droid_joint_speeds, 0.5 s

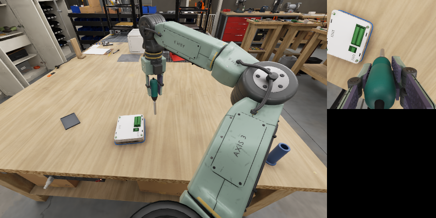R joints 42 115 -80 89 -64 99 21, 736 68 236, 0 3 -100, 50 -87 -2, 33. Torso joints 588. Base. Camera 240 4 565, 75 3 -66, 5 -100 0

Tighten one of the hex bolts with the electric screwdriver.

[-0.46, -0.05, -0.19, -0.28, -0.08, -0.06, 0.11, 1.00, 0.000, 0.000, 0.000, 0.000]
